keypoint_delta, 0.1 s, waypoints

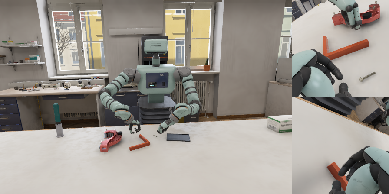R -82 470 1025, -1 100 0, 78 1 62, 4, tips 15 27 90, 15 52 92, 5 36 62. L 86 478 1040, -27 91 33, 77 0 64, 2, tips 14 -29 90, 15 -50 91, 6 -36 62. Base. Camera 515, -1 22 98, 100 3 0

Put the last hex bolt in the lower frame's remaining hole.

R501500500503500503496500497t500500500i500500500m500500500 L484509514494501496502500501t500500500i499500500m500500499 B500499500
